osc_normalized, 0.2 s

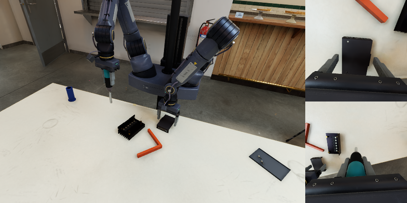R 402 -201 1012, 0 0 -100, -18 -98 0, 33. L 324 103 795, -1 0 -100, -19 -98 0, 94. Base. Camera 1037 223 1420, -78 -24 -57, -33 94 6

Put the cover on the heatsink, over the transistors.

[0.000, 0.000, 0.000, 0.000, 0.000, 0.000, 1.00, 0.003, -0.001, 0.002, 0.000, 0.000, 0.000, -0.61, 0.000, 0.000, 0.000]
